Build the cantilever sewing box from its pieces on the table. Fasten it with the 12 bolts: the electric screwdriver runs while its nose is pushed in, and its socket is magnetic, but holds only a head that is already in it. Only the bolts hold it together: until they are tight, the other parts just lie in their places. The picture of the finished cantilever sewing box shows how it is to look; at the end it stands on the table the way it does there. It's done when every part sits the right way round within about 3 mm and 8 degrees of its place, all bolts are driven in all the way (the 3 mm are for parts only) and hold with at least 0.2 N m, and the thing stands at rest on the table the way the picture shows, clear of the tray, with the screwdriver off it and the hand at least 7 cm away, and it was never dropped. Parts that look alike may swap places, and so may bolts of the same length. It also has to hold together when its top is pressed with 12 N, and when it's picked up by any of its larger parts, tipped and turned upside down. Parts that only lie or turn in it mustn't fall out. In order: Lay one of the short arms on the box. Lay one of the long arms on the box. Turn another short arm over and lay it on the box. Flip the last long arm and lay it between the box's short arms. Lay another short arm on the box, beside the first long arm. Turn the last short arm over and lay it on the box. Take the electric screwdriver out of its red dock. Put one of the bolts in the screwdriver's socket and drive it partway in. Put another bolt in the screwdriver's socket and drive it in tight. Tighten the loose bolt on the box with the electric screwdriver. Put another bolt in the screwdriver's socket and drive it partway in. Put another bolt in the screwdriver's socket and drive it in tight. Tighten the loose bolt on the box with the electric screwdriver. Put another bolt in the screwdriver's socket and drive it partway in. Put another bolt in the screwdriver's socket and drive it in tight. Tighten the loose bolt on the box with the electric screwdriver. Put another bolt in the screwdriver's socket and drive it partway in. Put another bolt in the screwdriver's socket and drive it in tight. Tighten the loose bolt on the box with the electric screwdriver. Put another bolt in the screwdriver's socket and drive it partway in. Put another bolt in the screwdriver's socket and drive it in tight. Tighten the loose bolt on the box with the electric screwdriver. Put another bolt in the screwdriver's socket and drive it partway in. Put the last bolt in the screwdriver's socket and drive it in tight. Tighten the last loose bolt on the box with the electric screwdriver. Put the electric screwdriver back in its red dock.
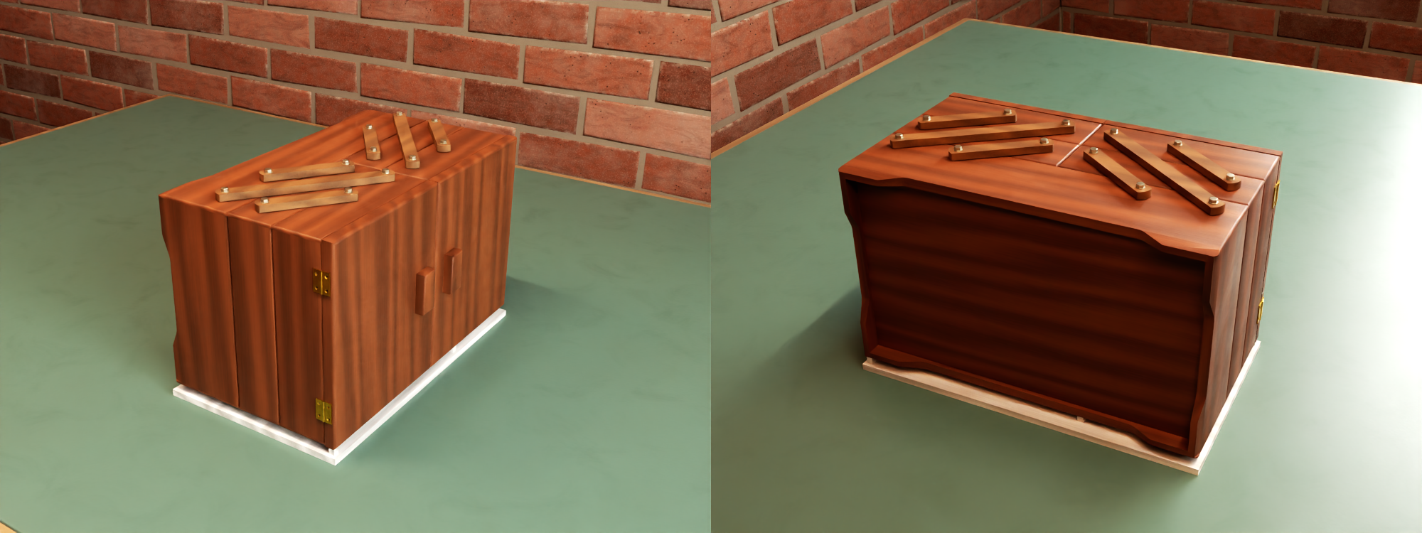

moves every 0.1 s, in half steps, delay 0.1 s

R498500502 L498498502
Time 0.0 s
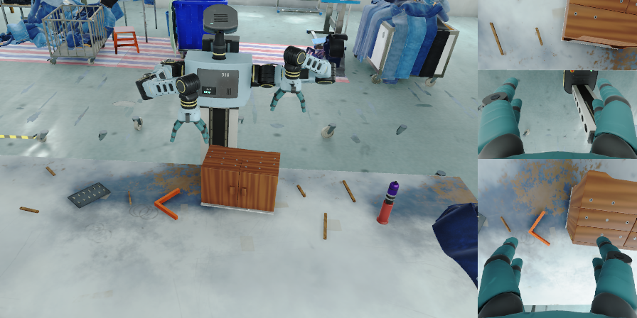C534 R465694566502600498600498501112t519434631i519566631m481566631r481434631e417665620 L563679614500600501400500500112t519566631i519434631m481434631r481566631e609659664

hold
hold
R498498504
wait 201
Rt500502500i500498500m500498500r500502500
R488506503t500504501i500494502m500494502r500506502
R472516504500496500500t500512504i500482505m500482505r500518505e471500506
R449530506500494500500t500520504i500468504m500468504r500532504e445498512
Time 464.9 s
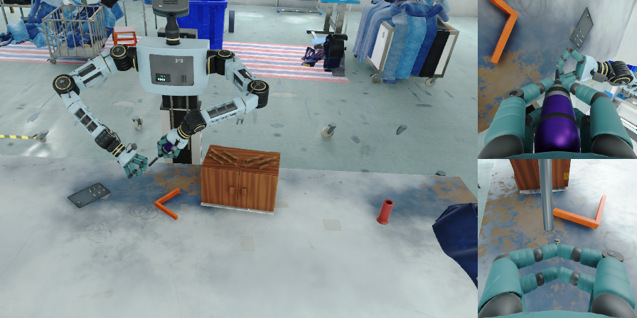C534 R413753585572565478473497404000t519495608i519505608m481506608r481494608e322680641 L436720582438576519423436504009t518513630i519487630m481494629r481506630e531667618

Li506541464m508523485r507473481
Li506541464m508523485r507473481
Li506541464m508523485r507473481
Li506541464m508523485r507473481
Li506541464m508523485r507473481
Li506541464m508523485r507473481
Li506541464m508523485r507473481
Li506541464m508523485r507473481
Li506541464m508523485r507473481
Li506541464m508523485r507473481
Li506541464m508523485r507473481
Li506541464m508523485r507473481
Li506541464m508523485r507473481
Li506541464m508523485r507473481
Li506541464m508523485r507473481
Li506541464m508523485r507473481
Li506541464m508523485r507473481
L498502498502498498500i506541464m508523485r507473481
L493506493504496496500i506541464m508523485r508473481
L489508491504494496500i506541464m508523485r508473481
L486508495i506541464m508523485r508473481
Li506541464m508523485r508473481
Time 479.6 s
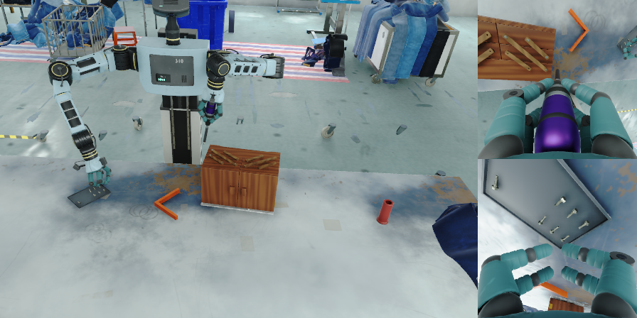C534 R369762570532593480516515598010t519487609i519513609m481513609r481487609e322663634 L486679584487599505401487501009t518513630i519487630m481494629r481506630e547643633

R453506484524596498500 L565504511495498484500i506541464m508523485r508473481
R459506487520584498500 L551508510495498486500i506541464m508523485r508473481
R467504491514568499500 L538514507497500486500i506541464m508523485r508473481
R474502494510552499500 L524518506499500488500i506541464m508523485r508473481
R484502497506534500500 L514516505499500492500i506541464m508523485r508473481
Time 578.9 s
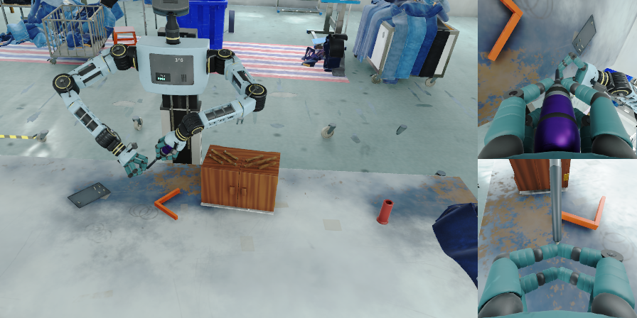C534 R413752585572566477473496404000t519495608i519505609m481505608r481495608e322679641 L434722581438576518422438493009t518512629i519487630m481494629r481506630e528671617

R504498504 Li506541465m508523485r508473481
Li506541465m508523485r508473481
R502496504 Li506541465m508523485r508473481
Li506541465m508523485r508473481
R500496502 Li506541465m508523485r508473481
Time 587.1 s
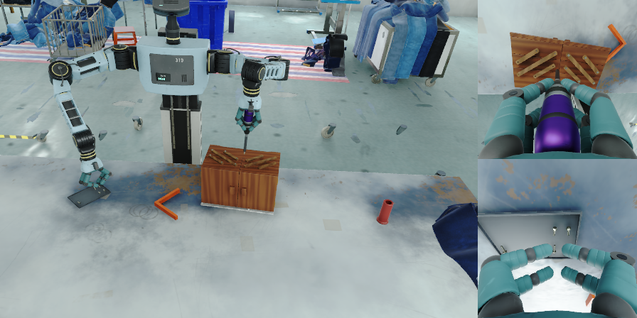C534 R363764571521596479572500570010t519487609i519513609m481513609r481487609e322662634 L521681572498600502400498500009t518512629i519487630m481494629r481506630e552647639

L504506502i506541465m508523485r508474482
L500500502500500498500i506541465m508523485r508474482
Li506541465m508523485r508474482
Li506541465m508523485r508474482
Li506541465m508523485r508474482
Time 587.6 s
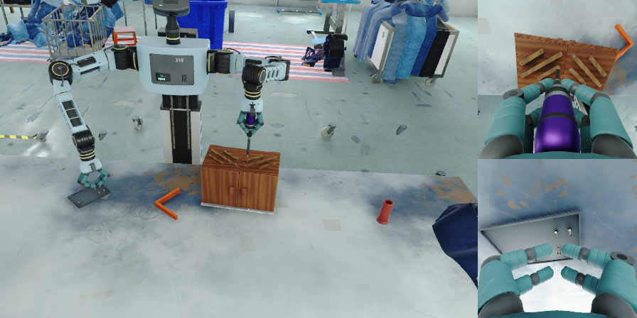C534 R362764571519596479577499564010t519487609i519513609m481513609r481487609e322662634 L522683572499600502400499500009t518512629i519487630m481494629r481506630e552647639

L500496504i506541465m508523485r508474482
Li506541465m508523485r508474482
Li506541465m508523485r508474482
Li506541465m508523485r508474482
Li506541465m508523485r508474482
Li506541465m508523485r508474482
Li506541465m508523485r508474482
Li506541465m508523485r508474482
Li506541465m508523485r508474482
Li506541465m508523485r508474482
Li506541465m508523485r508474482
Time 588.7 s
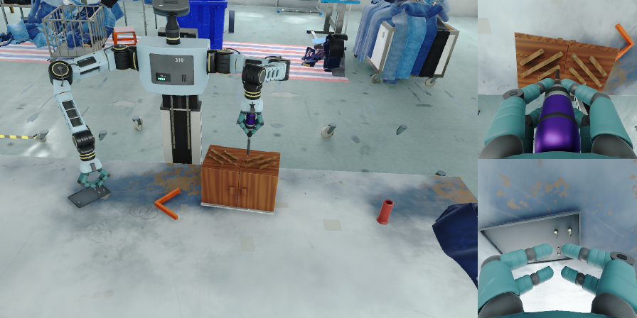C534 R362764571519596479577499564010t519487609i519513609m481513609r481487609e322662634 L522683572499600502400499500009t518512629i519487630m481494629r481506630e552647639

Li506541465m508523485r508474482
Li506541465m508523485r508474482
Li506541465m508523485r508474482
Li506541465m508523485r508474482
Li506541465m508523485r508474482
Li506541465m508523485r508474482
Li506541465m508523485r508474482
Li506541465m508523485r508474482
Li506541465m508523485r508474482
Li506541465m508523485r508474482
L498500502i506541465m508523485r508474482
L498508500i506541465m508523485r508474482
L498514500i506541465m508523485r508474482
L498514502i506541465m508523485r508474482
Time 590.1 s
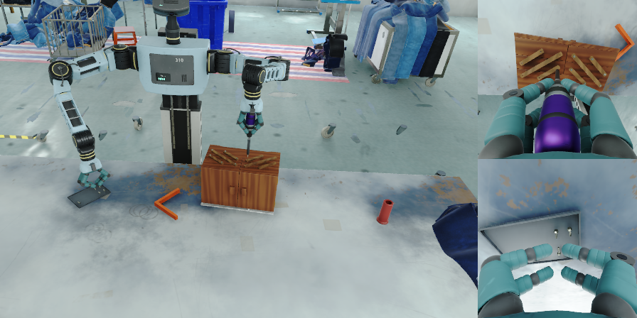C534 R362764571519596479577499564010t519487609i519513609m481513609r481487609e322662634 L522684572499600502400499500009t518512629i519487630m481494629r481506630e552648639

L500510502i506541465m508523485r508474482
Li506541465m508523485r508474482
Li506541465m508523485r508474482
Li506541465m508523485r508474482
Li506541465m508523485r508474482
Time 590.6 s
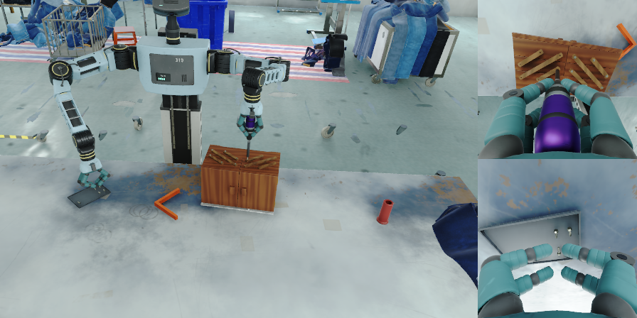C534 R362764571519596479577499564010t519487609i519513609m481513609r481487609e322662634 L522686572499600502400499500009t518512629i519487630m481494629r481506630e553648639

Li506541465m508523485r508474482
Li506541465m508523485r508474482
Li506541465m508523486r508474482
Li506541465m508523486r508474482
Li506541465m508523485r508474482
Li506541465m508523485r508474482
Li506541465m508523485r508474482
L498498504i506541465m508523485r508474482
L498500504i506541465m508523485r508474482
L498502504i506541465m508523485r508474482
L498504504i506541465m508523485r508474482
L498504504i506541465m508523485r508474482
L498504504i506541465m508523485r508474482
L500504504i506541465m508523485r508474482
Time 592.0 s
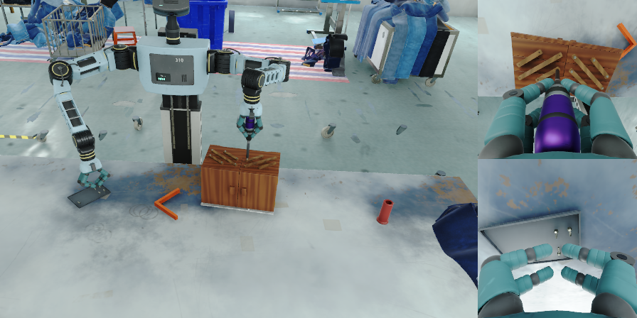C534 R362764571519596479577499564010t519487609i519513609m481513609r481487609e322662634 L522688572499600502400499500009t518512629i519487630m481494629r481506630e553649639

L500502504i506541465m508523485r508474482
L500502504i506541465m508523485r508474482
L500502504i506541465m508523485r508474482
L498504502i506541465m508523485r508474482
L500496502i506541465m508523485r508474482
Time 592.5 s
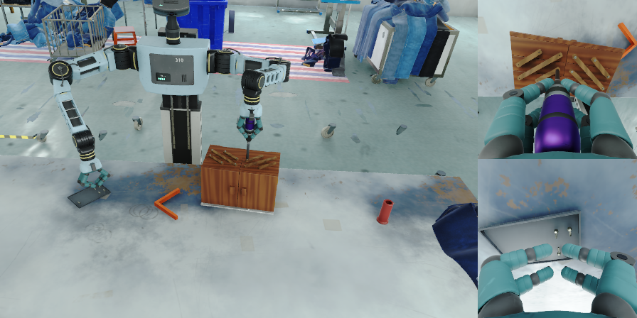C534 R362764571519596479577499564010t519487609i519513609m481513609r481487609e322662634 L522689572499600502400499500009t518512629i519487630m481494629r481506630e553649639

L500496502i506541465m508523485r508474482
Li506541465m508523485r508474482
Lt498474484i506541465m508523485r508474482
Li506541465m508523485r508474482
Li506541465m508523485r508474482
Li506541465m508523485r508474482
Li506541465m508523485r508474482
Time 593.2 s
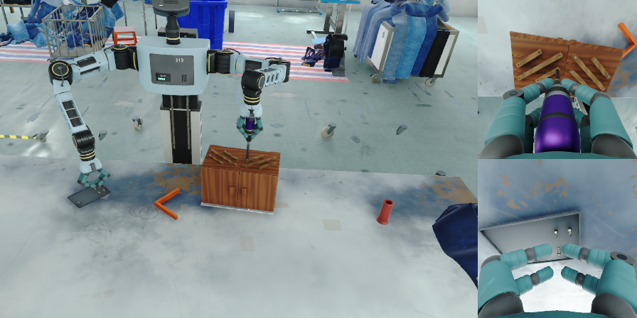C534 R362764571519596479577499564010t519487609i519513609m481513609r481487609e322662634 L522689572499600502400499500009t518512629i519487630m481494629r481506630e553649639

Li506541465m508523485r508474482
Li506541465m508523485r508474482
Li506541465m508523485r508474482
Li506541465m508523485r508474482
L500498502i506541465m508523485r508474482
L500502502i506541465m508523485r508474482
L500502500i506541465m508523485r508474482
L502500498i506541465m508523485r508474482
L502500496i506541465m508523485r508474482
Li506541465m508523485r508474482
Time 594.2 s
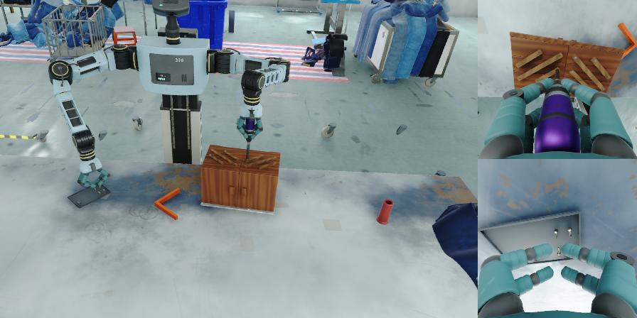C534 R362764571519596479577499564010t519487609i519513609m481513609r481487609e322662634 L522689571499600502400499500009t518512629i519488630m481494629r481506630e553649639

L500500502i506540465m508523485r508474482
L498500506i506541465m508523485r508474482
L497500508i506541465m508523485r508474482
L500500506i506541465m508523485r508474482
Li506541465m508523485r508474482
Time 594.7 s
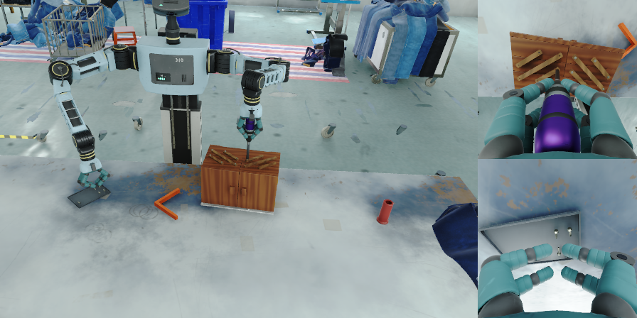C534 R362764571519596479577499564010t519487609i519513609m481513609r481487609e322662634 L522689572500600502400500500009t518512629i519488630m481494629r481506630e553649639

Li506541465m508523485r508474482
Li506541465m508523485r508474482
Li506541465m508523485r508474482
Li506541465m508523485r508474482
Li506541465m508523485r508474482
Li506541465m508523485r508474482
Li506541465m508523485r508474482
Li506541465m508523485r508474482
Li506541465m508523485r508474482
Li506541465m508523485r508474482
Li506541465m508523485r508474482
L500502502i506541465m508523485r508474482
L500504502i506541465m508523485r508474482
L500506502i506541465m508523485r508474482
L500508502i506541465m508523485r508474482
L500508502i506541465m508523485r508474482
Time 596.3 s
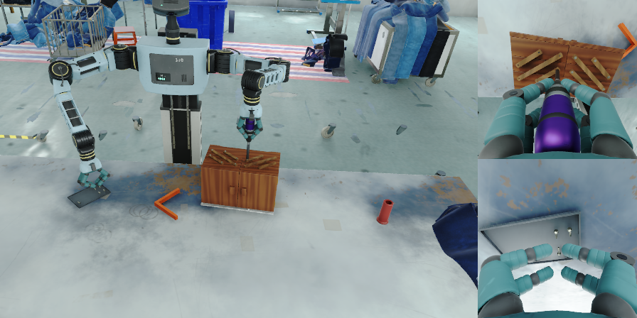C534 R362764571519596479577499564010t519487609i519513609m481513609r481487609e322662634 L522689572500600501400500500009t518512629i519488630m481494629r481506630e553649639

L500508502i506541465m508523485r508474482
Li506541465m508523485r508474482
L500506502500500500500i506541465m508523485r508474482
Li506541465m508523485r508474482
Li506541465m508523485r508474482
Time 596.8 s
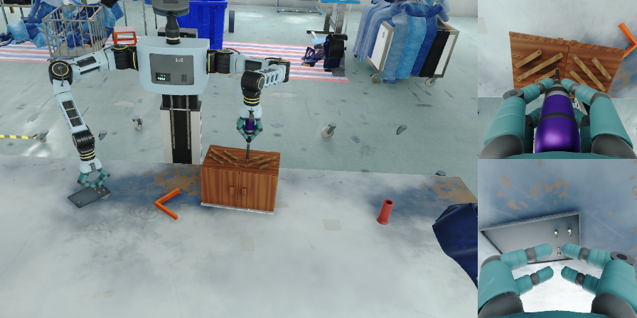C534 R362764571519596479577499564010t519487609i519513609m481513609r481487609e322662634 L522690572500600501400500500009t518512629i519488630m481494629r481506630e553649639

Li506541465m508523485r508474482
Li506541465m508523485r508474482
Li506541465m508523485r508474482
Li506541465m508523485r508474482
Li506541465m508523485r508474482
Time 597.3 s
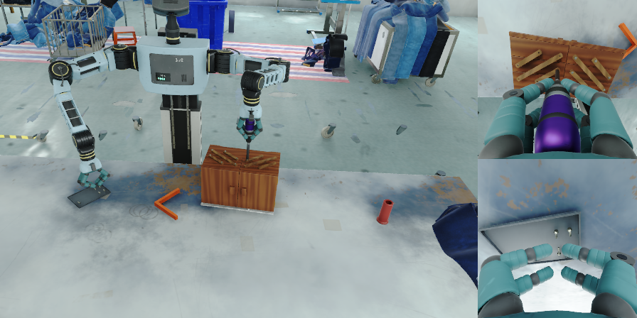C534 R362764571519596479577499564010t519487609i519513609m481513609r481487609e322662634 L522690572500600501400500500009t518512629i519488630m481494629r481506630e553649639

L502500502i506541465m508523485r508474482
L502492504i506541465m508523485r508474482
L500482504i506541465m508523485r508474482
L500474504i506540465m508523485r508474482
L498466506i506541465m508523485r508474482
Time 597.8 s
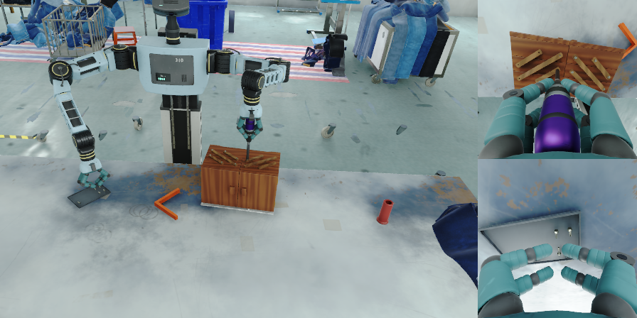C534 R362764571519596479577499564010t519487609i519513609m481513609r481487609e322662634 L522688572500600502400500500009t518512629i519488630m481494629r481506630e553649639

L497462512i506541465m508523485r508474482
L497470512i506541465m508523485r508474482
Li506541465m508523485r508474482
Li506541465m508523485r508474482
Li506541465m508523485r508474482
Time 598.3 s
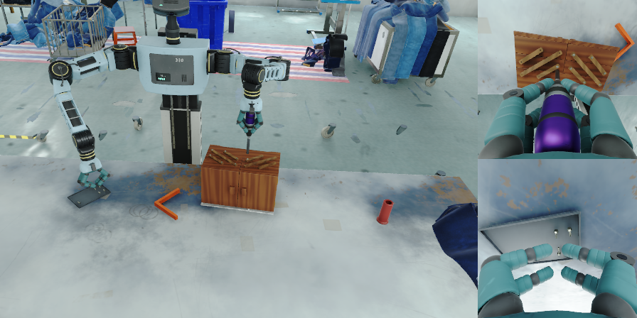C534 R362764571519596479577499564010t519487609i519513609m481513609r481487609e322662634 L522683573500600501400500500009t518512629i519488630m481494629r481506630e553648640

Li506541465m508523485r508474482
Li506541465m508523485r508474482
Li506541465m508523485r508474482
Li506541465m508523485r508474482
Li506541465m508523485r507474482
Li506541465m508523485r507474482
Li506541465m508523485r507474483
Li506541465m508523484r507474482
Li506541465m508523484r507474482
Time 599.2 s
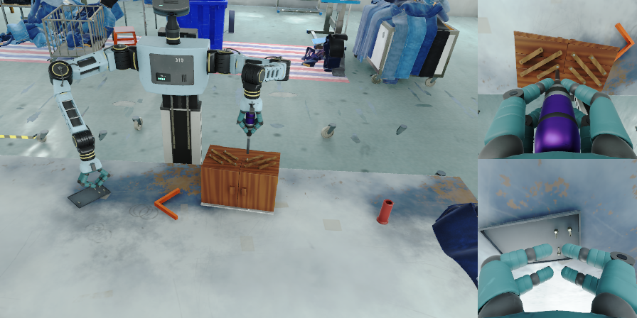C534 R362764571519596479577499564010t519487609i519513609m481513609r481487609e322662634 L522683573500600502400500500009t518512629i519488630m481494629r481506630e553648639

Li506540465m508523485r507474482
Li506540465m508523485r507474482
Li506541465m508523485r507474482
Li505541465m508523485r507474482
Li505541465m508523485r507474482
Li505540465m508523485r507474482
Li505540465m508523485r507474482
Li505541465m508523485r507474482
Li505541465m508523485r507474482
Li505540465m508523485r507474482
Li505540465m508523485r507474483
Li505541465m508523485r507474482
Li505541465m508523485r507474482
Li505540465m508523485r507474482
Li505540465m508523485r507474483
Li505540465m508523485r507474483
R500500502t500501500 Li505541465m508523485r507474482
R498506502 Li505541465m508523485r507474482
R498510502i500498499m500498499r500502499 Li505540465m508523485r507474482
R498514502500502500500i500499500m500500501r500501500 Li505540465m508523485r507474482
R500514502 Li505540465m508523485r507474482
R500514502m500501500 Li505541465m508523485r507474482
R498514502m500499500 Li505541465m508523484r507474482
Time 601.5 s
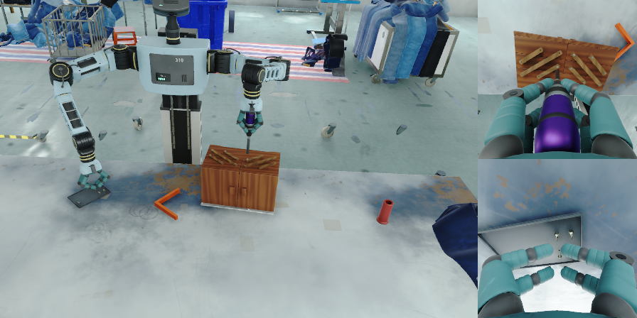C534 R362766571519596479577499564008t519487609i519512609m481512609r481488609e323663633 L522683573500600502400500500009t518512629i519488630m481494629r481506630e553648639

R498512502m500499500 Li505540465m508523484r507474482
R498512504 Li505540465m508523485r507474482
R500510504 Li505540465m507523485r507474482
R500508504e502512500 Li505540465m507523484r507474482
R500506502 Li505540465m507523484r507474482
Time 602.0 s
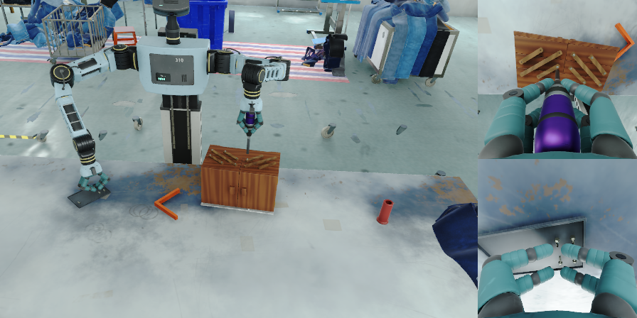C534 R362769571519596479577499564008t519488609i519512609m481512609r481488609e324665632 L522683573500600502400500500009t518512629i519488630m481494629r481506630e553648639

R500506502 Li505540465m507523484r507474482
R500506500 Li505540465m507523484r507474482
R500506502 Li505540465m507523484r507474482
R500506502 Li505540465m507523484r507474482
R500498502t500500501i500500501 Li505540465m507523484r507474482
